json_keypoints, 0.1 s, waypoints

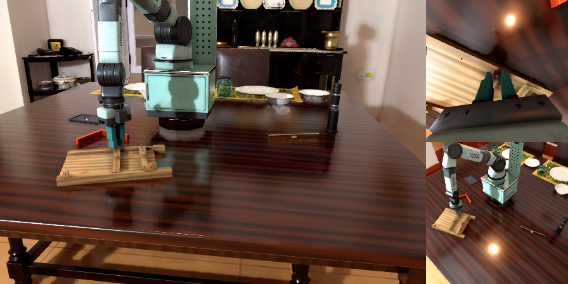R 396 -132 42, 0 -1 -100, -84 54 0, 20. Camera 1436 313 429, -94 -12 -33, -13 99 1
{"arm": {"points": [395.9, -131.3, 162.0, 413.0, -142.9, 42.0, 379.1, -121.2, 41.9]}}

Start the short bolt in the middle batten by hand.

{"arm": {"points": [396.3, -131.5, 160.3, 407.5, -139.3, 40.3, 385.4, -125.3, 40.2]}}
